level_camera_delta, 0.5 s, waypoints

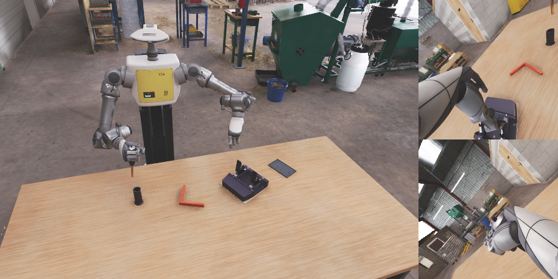R -261 795 986, 99 6 -9, -8 -4 -100, 0, tips 22 61 116, 21 37 77, 6 37 77, -10 33 71. L 150 873 1175, 0 100 -1, 16 1 99, 26, tips 15 -21 122, 17 -80 124, 7 -47 80, -11 -43 71. Base. Camera 1892, 2 58 81, 100 -4 0

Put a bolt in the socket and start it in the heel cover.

R500492500500499500500t502508496i500512484m500508482r501510483 L500500500500500500501t500500500i500500500m500500501r500500500 B500500500
